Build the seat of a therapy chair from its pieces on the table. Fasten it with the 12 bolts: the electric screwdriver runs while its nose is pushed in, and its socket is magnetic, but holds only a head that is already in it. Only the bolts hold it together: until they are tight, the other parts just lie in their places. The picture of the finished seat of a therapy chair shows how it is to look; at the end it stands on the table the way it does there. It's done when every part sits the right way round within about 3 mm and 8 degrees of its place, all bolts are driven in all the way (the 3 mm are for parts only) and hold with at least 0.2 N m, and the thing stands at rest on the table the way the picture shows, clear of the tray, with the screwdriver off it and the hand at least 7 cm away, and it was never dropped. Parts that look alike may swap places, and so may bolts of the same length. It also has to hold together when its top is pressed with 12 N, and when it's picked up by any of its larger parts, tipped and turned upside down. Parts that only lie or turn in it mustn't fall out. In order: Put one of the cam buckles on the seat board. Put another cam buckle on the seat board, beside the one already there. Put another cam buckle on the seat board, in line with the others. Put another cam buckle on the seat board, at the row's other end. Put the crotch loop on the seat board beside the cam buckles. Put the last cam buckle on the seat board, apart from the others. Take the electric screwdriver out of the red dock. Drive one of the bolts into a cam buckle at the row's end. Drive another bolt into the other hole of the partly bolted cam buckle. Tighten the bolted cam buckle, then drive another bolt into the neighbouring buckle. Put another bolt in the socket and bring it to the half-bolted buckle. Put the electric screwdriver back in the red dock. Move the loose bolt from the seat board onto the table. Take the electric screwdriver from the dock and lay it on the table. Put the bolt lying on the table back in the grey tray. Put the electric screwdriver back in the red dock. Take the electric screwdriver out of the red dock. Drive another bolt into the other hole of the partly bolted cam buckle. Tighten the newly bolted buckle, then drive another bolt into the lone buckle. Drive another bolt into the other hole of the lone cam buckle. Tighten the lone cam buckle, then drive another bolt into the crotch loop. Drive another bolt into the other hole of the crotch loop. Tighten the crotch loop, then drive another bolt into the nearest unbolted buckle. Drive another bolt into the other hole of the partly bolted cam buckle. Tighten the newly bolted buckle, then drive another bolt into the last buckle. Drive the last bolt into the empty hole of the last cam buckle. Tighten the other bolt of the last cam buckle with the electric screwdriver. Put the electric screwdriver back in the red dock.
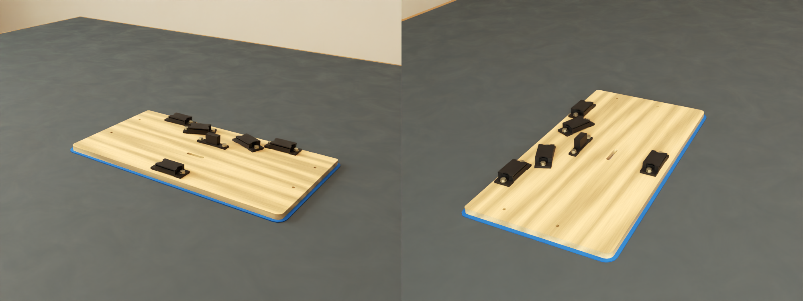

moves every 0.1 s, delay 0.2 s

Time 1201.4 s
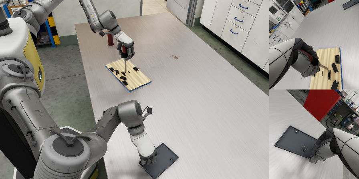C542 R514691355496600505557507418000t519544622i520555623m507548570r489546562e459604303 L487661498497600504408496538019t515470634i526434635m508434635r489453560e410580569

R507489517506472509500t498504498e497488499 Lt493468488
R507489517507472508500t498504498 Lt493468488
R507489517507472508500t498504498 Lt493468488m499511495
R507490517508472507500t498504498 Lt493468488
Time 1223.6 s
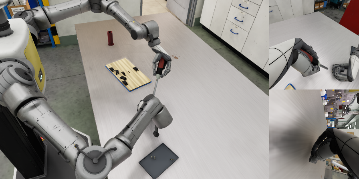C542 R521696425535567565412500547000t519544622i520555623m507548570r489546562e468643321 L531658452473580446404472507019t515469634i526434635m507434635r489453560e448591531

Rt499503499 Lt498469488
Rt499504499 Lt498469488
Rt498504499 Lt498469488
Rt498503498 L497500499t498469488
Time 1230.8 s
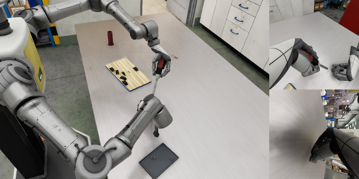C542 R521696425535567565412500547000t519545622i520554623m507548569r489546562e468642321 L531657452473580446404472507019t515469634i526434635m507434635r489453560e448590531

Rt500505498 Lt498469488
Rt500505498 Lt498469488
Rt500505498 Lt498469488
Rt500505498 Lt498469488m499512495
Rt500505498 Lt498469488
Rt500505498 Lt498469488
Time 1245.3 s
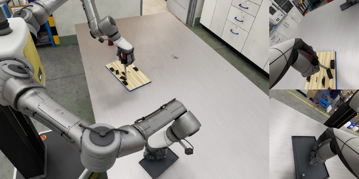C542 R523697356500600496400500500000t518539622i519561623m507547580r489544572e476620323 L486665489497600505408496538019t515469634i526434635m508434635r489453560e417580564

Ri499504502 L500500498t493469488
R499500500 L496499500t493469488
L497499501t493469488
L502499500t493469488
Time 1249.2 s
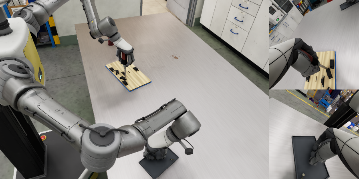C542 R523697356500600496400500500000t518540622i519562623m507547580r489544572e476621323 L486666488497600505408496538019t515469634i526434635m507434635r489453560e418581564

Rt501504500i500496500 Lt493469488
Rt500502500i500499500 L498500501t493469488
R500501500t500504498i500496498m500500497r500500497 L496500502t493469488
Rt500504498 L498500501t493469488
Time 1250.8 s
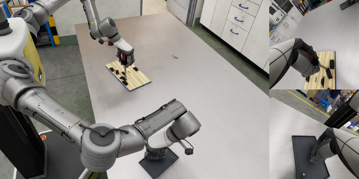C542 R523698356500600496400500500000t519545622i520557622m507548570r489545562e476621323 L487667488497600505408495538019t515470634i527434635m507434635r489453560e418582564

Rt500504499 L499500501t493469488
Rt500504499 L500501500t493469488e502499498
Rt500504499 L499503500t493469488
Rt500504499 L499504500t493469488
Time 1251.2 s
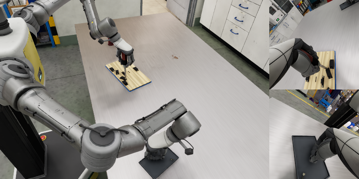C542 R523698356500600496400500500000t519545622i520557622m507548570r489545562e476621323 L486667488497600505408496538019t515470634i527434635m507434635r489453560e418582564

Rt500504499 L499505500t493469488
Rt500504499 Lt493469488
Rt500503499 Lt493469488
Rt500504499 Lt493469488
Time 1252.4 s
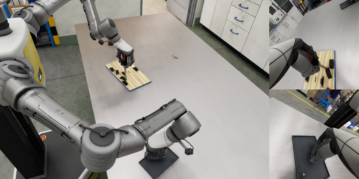C542 R523698356500600496400500500000t519545622i520557622m507548570r489545562e476621323 L486668488497600505408496538019t515470634i527434635m507434635r489453560e418582564

Rt500504499 Lt494469488
Rt500504499 L498501500t494469488
Rt499504499 L498498501t494469488
Rt500504499i500497499 L499488501t494469488
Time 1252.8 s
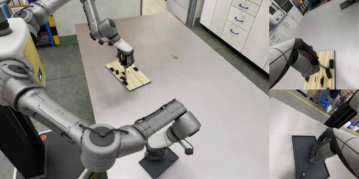C542 R523698356500600496400500500000t519545622i520557622m507548570r489545562e476621323 L486667488497600505408496538019t515469634i527434635m507434635r489453560e418582564

Rt500504499 L500479500t494469488
Rt500503499 L502480499t494469488
Rt499503499 L504489498t494469488
Rt499504499 Lt494469488
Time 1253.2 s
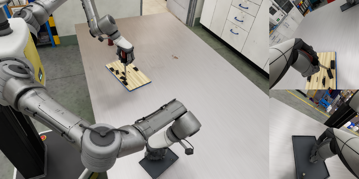C542 R523698356500600496400500500000t519545622i520557623m507548570r489545562e476621323 L487661488497600505408496538019t515469634i527434635m507434635r489453560e417578564

Rt500504499 L501498500t494469488
Rt499504499 Lt494469488m499512494
Rt499503499 Lt494469488
Rt499503498 Lt494469488
Rt499504498 Lt494469488
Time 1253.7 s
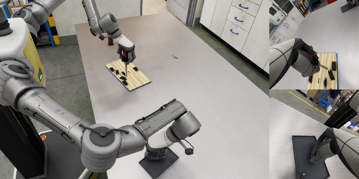C542 R523698356500600496400500500000t519545622i520557622m507548570r489545562e476621323 L488661488497600505408496538019t515469634i527434635m507434635r489453560e417577563

Rt499504499 Lt494469488
Rt499504499 Lt494469488
Rt499504499 Lt494469488
Rt499504499 Lt494469488
Rt499504499 Lt494469489
Rt499504498 Lt494469489
Rt499504498 Lt494469488
Rt499504499 Lt494469488
Rt499504499 Lt494469488
Rt499504499 Lt494469488
Rt499504498 Lt494469488
Rt499504498 Lt494469488
Rt499504499 Lt494469488
Rt499504499 Lt494469488
Rt499504499 Lt495469488
Rt499504498 Lt495469488
Rt499504498 Lt495469488
Rt499504499 Lt495469488
Rt499504499 Lt495469488
R498497501t499504499 Lt495469488
R498493502t499504498 Lt495469488m499512495
R500486506503499500500t499504498 Lt495469488
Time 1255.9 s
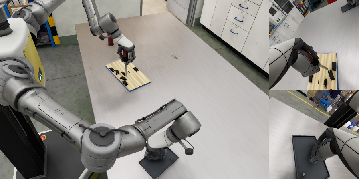C542 R523697356500600496400500500000t519545622i520557623m507548570r489545562e476621323 L488661488497600505408496538019t515469634i527434635m507434635r489453560e417577563

R501479512506499500500t499504498 Lt495469489
R503477523511500500500t499504499 Lt495469489
R506477534515501500500t499504499 Lt495469488
R506479540518500500500t499504498 Lt495469488
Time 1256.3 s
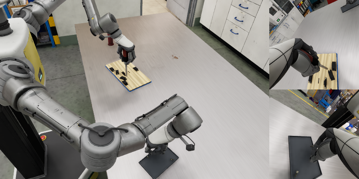C542 R524690362500600506400500500000t519545622i520557623m507548570r489545562e476618323 L488661488497600505408496538019t515469634i527434635m507434635r489453560e417577563

R504480542520500500500t500504498i501496499 Lt495469488
R502485543521501500500t500504498 Lt495469488
R500491545522502500500t499504498e504508508 Lt495469488
R498498545522506499500t499505498 L501496499499499500500t495469488
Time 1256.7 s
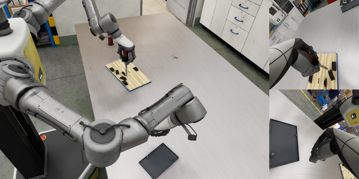C542 R526682382500594533400500501000t519545622i520556623m507548570r489545562e478619326 L488661488497600505408496538019t515469634i527434635m507434635r489453560e417577563

R497502545522510498500t500505498 L505492496498498501500t495469488
R493508544520514497500t500505498 L514487490496496504500t495469488e513487485
R491512544518517497500t500505498 L525483483493494507500t495469488
R489516544515519497500t500505498 L533482478490492509500t495469488i496514494
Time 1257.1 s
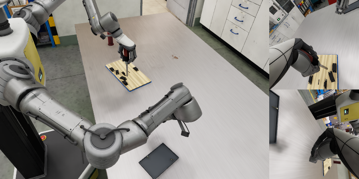C542 R526682403509580559401501514000t519545623i520556623m507548570r489545562e476625324 L491658486494600501407494535019t515469634i527434635m507434635r489453560e420574560

R488520543510519498500t500505498e489520492 L537484476488490510500t495469488
R489520536507517498500t500505498 L538487475487489509500t495469488
R490518527505513498500t500505498 L536490474486489509500t495469488
R492515516503508498500t500505498 L537495474486489508500t495469488e529516474
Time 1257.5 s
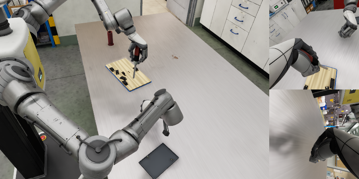C542 R523690421528570566408500540000t519545623i520556623m507548570r489545562e472633321 L507652474480596482404485524019t515469634i525434634m507434635r489453560e431571548

R495512506502504499500t500505498 L539499474486489508500t495470488i498515495
R497509501t500505498 L538505474486489507500t495470488
R499505501t500504498 L534509476486490506500t495470488
R499501501t500504498 L523511480490492503500t494470488m500513494
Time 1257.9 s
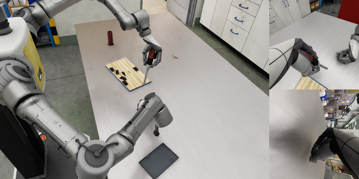C542 R521696425534567566412499547000t519545623i520556623m507548570r489545562e470637321 L524651461472586458404475513019t515469634i526434635m507434635r489453560e443580537

Rt500504498 L511512484494495501500t494470488
Rt500505498 L503509489497497500500t494470488
Rt500505498 L498506494t494469489m499512495e504504493
Rt500504498 L497503499t495469489
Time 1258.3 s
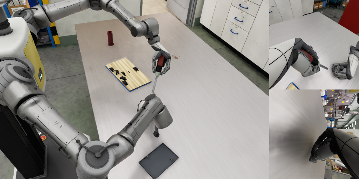C542 R521696425534567566412499547000t519545623i520556623m507548570r489545562e470637321 L531656453472580447404472508019t515469634i526434635m508434635r489453560e448589531

Rt500504498 Lt495469489
Rt500504498 Lt495469488
Rt500504498 Lt495469488
Rt500505498 Lt495469488
Rt500505498 Lt495470488
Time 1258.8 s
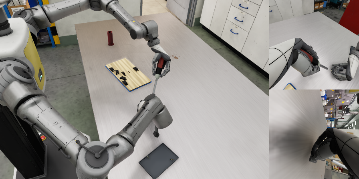C542 R521696425534567566412499547000t519545623i520556623m507548570r489545562e470638321 L530657452473580446404472508019t515469634i526434635m507434635r489453560e448588530

Rt500504498 Lt495470488
Rt500504498i500496498 Lt495470488
Rt500504498 Lt495470488
Rt500505498 Lt495470488
Rt500505498 Lt495470488
Rt500505498 Lt495470488
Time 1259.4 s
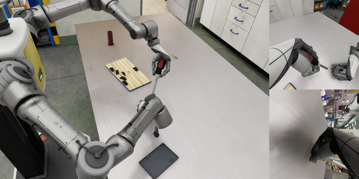C542 R521696425534567566412499547000t519545623i520556623m507548570r489545562e470638321 L530657452473580446404472508019t515469634i526434635m507434635r489453560e448588531

Rt500505498 Lt495470488
Rt500505498 Lt495470488
Rt500505498 Lt495470488
Rt500505498 Lt495470488
Rt500505498 Lt495470488
Rt500505498 Lt495470488
Rt500505498 Lt495470488
Rt500505498 Lt495470488
Rt500505498 Lt495470488
Rt500505498 Lt495470488
Rt500505498 Lt495470488
Rt500505498 Lt495470488
Rt500505498 Lt495470488
Rt500505498 Lt495470488
Rt500505498 Lt495470488
Rt500505498 Lt495470488
Rt500505498 Lt495470488
Rt500505498 Lt495470488m499513494
Rt500505498 Lt495470489
Rt500505498 Lt495470489
Rt500505498 Lt495470488
Rt500505498 L498499500t495470488
Rt500505498 L498501498t495470488
Rt500505498 L497505495t495470488
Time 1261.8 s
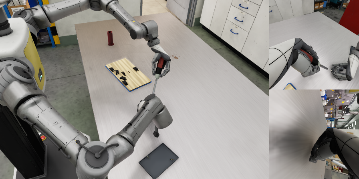C542 R521696425534567566412499547000t519545623i520556623m507548570r489545562e470638321 L530657452473580446404472508019t515469634i526434635m507434635r489453560e448588530

Rt500505498 L496511492t495470488
Rt500505498 L494515489t495470488
Rt500505498 L495514490t495470489
Rt500505498 L496509494t495470489
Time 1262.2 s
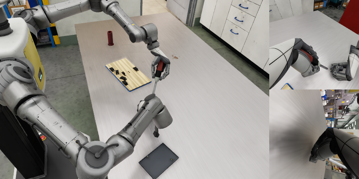C542 R521696425534567566412499547000t519545623i520556623m507548570r489545562e470638321 L529662448472580446404472508019t515469634i526434635m507434635r489453560e449590529

Rt500505498 L497504498t495470489
Rt500505498 Lt495470488
Rt500505498 Lt495470488
Rt500505498 Lt495470488
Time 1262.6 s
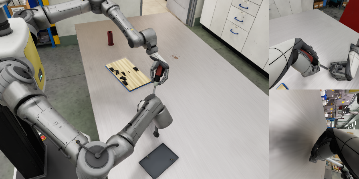C542 R521696425534567566412499547000t519545623i520556623m507548570r489545562e470638321 L529665447473580446404472508019t515469634i526434635m507434635r489453560e450591528

Rt500505498 Lt495470489
Rt500505498 Lt495470489
Rt500505498 Lt495470489
Rt500505498 Lt495470489
Rt500505498 Lt495470488
Rt500505498 Lt495470488
Rt500505498 Lt495470488
Rt500505498 Lt495470489
Rt500505498 Lt495470489
Rt500505498 Lt495470489
Rt500505498 Lt495470489
Rt500505498 Lt495470489
Rt500505498 Lt495470489
Rt499505498 Lt495470489
Rt499505498 Lt495470489
Rt499505498 Lt495470489
Rt499505498 Lt495470489
Rt499505498 L498499500t495470489
Rt499505498 L498503497t495470489
Rt499505498 L497507494t495470489
Rt499505498 L496508493t495470489e504504492
Rt499505498 L495507494t495470489
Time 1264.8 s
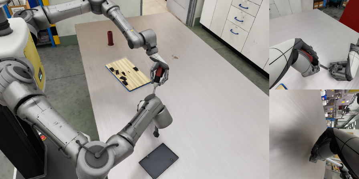C542 R521696425534567566412499547000t519545623i520556623m507548570r489545562e470638321 L528667445473580446404472508019t515469634i526434635m507434635r489453560e451592527

Rt499505498 L495505495t495470489
Rt499505498 L496504497t495470489i497515494
Rt499505498 L497503497t495470489
Rt499505498 L498502497t495470489
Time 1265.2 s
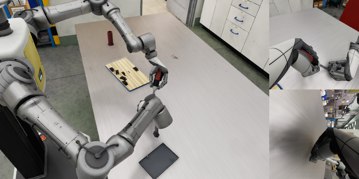C542 R521696425534567566412499547000t519545623i520556623m507548570r489545562e470638321 L527671443473580446404472508019t515469634i526434635m507434635r489453560e451592525

Rt499505498 L498502498t495470488
Rt499505498 L498503498t495470488
Rt499505498 L497503498t495470489
Rt499505498 L497502498t495469489
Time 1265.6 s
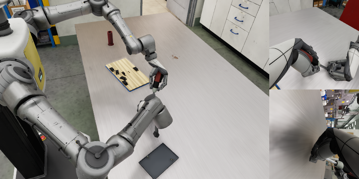C542 R521696425534567566412499547000t519545623i520556623m507548570r489545562e470638320 L527672442473580447404472508019t515470634i526434634m507434635r489453560e452593524

Rt499505498 L497502498t495469489
Rt499505498 L497502498t495469489
Rt499505498 L496502497t495469489
Rt499505498 L496502497t495469489m500512495
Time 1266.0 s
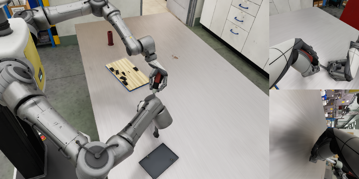C542 R521697424534567566412499547000t519545623i520556624m507548570r489545562e470638320 L527673441473580447404472508019t515470634i526435634m507434635r489453560e452594524

Rt499505498 Lt495469489
Rt499505498 Lt495469489
Rt499505498 L497499499t495469489
Rt499505498 L498498499t495469489m499511495
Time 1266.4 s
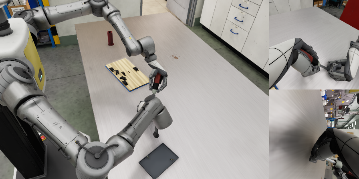C542 R521697424534567565412499547000t519545623i520556624m507548570r489545562e470638320 L527673441473580447404472507019t515470634i527435634m508434635r489453560e452594523

Rt499505498 L498497500t495469489
Rt499505498 L498497501t495469489
Rt499505498 L498497501t495469489m499512495
Rt499504498 L499496502t495469489
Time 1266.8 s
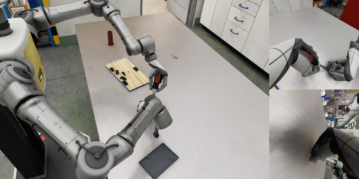C542 R521696424534567566412499547000t519545623i520556623m507548570r489545562e470638320 L527673441473580447404472508019t515470634i527434634m508434635r489453560e452593524

Rt499504498 L499494504t495469488
Rt499504498 L500492505t495469488
Rt499505498 L502486509t495470488
Rt499505498 L503480513t495470488
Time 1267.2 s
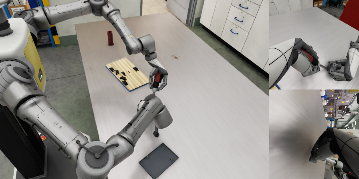C542 R521696425534567566412499547000t519545623i520556624m507548570r489545562e470638321 L527671442473580447404472508019t515469634i527434634m507434635r489453560e451593525

Rt501505498i501496498 L504475516t495470488e497494506
L506473517t495470488
L506476516t495470488
L504482512t495470488
